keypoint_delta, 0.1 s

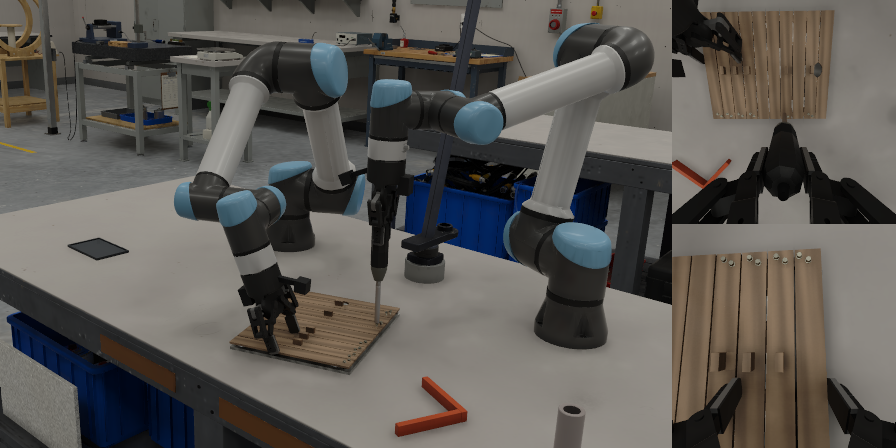R -84 668 1417, 34 94 -7, -38 6 -92, 85. L 107 470 1508, -2 100 0, 38 1 92, 35. Camera 698, 1 29 96, 100 -3 0

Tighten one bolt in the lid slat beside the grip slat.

R501503501499500499499499499 L500501500496500490503500508
